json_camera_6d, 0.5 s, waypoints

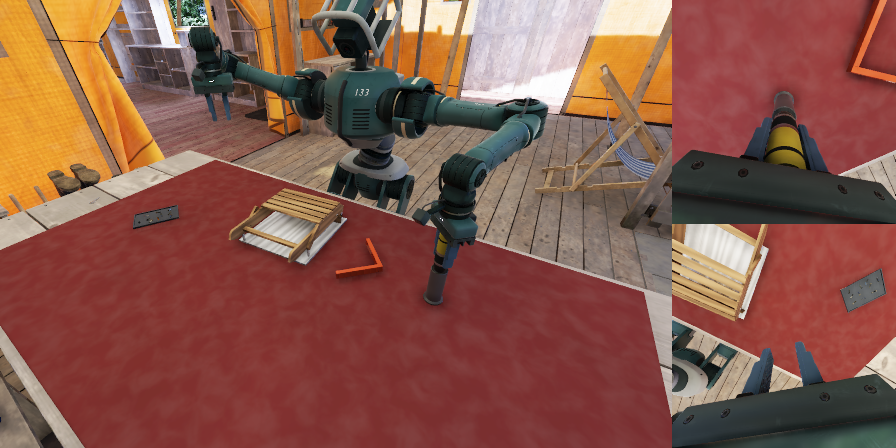R -364 -343 958, 3 82 57, -98 12 -13, 32. L 244 74 684, 2 82 58, -18 -56 81, 34. Base. Camera 598, -2 -82 -57
{"right": {"position": [-0.364, -0.343, 0.958], "rotation": [0.176, 0.562, -0.809, -0.984, 0.123, -0.129], "gripper": 0.032}, "left": {"position": [0.244, 0.074, 0.684], "rotation": [-0.984, 0.121, -0.133, -0.178, -0.565, 0.806], "gripper": 0.034}, "base": [0.000, 0.000, 0.000]}

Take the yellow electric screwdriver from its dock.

{"right": {"position": [-0.381, -0.280, 0.957], "rotation": [-0.083, 0.575, -0.814, -0.996, -0.024, 0.084], "gripper": 0.032}, "left": {"position": [0.241, 0.030, 0.654], "rotation": [-0.984, 0.121, -0.133, -0.178, -0.562, 0.808], "gripper": 0.000}, "base": [0.000, 0.000, 0.000]}
